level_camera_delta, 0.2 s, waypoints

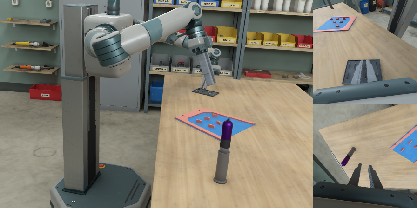R 220 320 1213, 36 90 -22, 40 6 91, 27. L 337 594 2096, -32 71 -63, -89 0 45, 12. Base. Camera 632, 2 33 94, 100 -6 0

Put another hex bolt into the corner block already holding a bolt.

R500500500 L500510500 B500500500
